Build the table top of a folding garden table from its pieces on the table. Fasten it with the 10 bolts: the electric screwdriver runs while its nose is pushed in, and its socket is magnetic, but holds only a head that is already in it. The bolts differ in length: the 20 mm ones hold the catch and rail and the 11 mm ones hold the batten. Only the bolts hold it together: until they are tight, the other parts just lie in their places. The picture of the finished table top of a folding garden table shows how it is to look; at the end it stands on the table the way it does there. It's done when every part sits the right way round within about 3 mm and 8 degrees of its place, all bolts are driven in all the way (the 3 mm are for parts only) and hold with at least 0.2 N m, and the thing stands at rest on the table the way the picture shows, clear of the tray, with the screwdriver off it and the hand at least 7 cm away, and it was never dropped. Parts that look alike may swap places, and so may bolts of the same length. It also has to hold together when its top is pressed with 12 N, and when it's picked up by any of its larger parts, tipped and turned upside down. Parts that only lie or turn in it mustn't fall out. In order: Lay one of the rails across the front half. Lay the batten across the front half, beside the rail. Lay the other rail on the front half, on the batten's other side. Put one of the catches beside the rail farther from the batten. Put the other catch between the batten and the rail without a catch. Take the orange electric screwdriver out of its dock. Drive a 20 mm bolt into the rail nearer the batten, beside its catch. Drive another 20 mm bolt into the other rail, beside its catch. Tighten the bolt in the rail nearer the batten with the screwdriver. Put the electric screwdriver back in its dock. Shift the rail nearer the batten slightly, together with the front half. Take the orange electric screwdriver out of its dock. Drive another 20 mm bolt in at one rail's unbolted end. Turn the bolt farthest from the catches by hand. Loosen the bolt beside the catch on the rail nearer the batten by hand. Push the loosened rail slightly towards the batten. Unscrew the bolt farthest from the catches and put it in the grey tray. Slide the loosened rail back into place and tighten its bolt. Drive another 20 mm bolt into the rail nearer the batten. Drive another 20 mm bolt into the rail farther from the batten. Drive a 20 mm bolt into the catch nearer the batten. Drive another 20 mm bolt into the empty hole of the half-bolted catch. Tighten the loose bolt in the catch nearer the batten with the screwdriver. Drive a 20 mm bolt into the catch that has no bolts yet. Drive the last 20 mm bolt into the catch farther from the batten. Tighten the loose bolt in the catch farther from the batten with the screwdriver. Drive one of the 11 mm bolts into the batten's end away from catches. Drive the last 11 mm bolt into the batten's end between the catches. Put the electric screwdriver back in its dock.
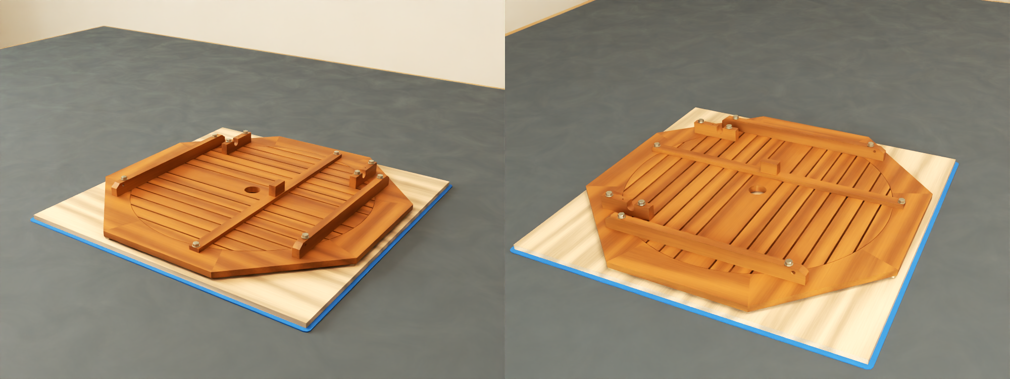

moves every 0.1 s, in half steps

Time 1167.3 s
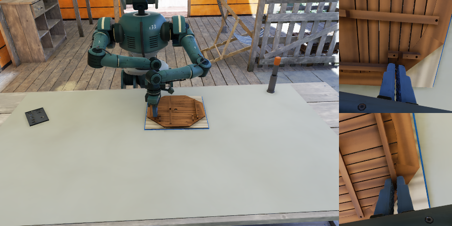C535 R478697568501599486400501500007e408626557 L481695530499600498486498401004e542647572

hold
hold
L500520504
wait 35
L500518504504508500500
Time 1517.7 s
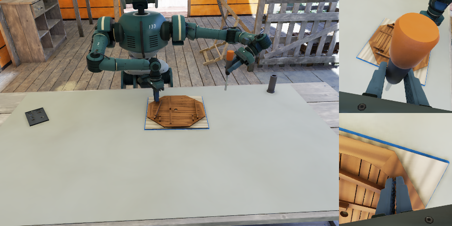C535 R479696569500600499450501587004e405632558 L571641552422561484479499598029e593624632

R498538498502492500500
R498540498502488500500
R498538498500488500500
R498538498500488502500
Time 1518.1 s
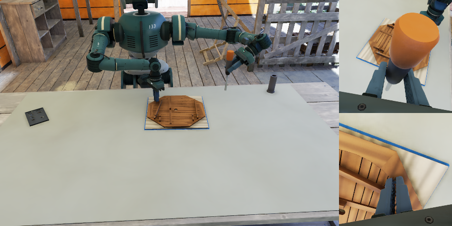C535 R479696569500600499444501583004e405632558 L571641552422561484479499598029e593624632

R498538498502488502500
R498538498502488500500
R498538498500488500500
R498538498500490500500
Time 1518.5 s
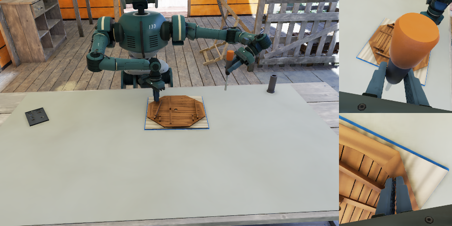C535 R479696569500600499437501578004e406631558 L571641552422561484479499598029e593624632

hold
hold
hold
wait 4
R498538498502498500500
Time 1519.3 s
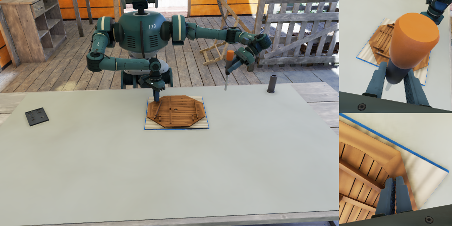C535 R479696569500600498435501576004e406631558 L571641552422561484479499598029e593624632

R498538498502490500500
R498538498502482500500
R498538498502478500500
R498538498502476500500
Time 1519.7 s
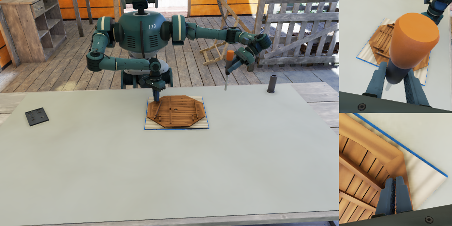C535 R479696569500600499426501567004e406631557 L571641552422561484479499598029e593624632

R498536498500476500500
R498538498500476500500
R498538496502476502500
R498538496502478502500
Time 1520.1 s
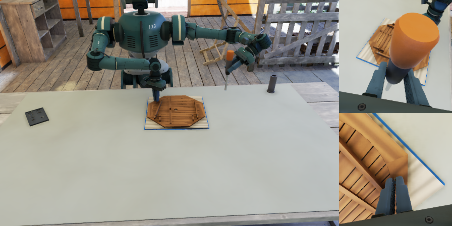C535 R478696569500600499415500553004e406630557 L571641552422561484479499598029e593624632

R498538496500486500500
hold
hold
hold
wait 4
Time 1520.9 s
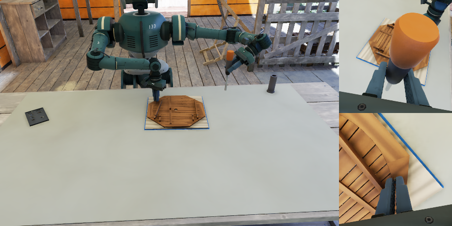C535 R478696569500600499413501549004e406630557 L571641552422561484479499598029e593624632

R498538496502494500500
R498536496502486500500
R500538496502478500500
R500538496500476500500
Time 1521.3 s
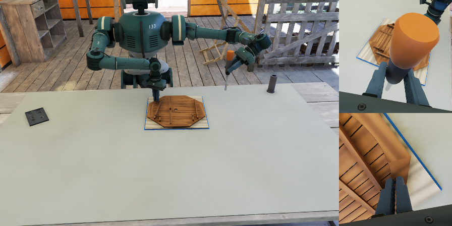C535 R478696569500600499409501541004e406629557 L571641552422561484479499598029e593624632

R500538496500476500500
R500538496500476500500
R500536496502476500500
R500536496502476500500
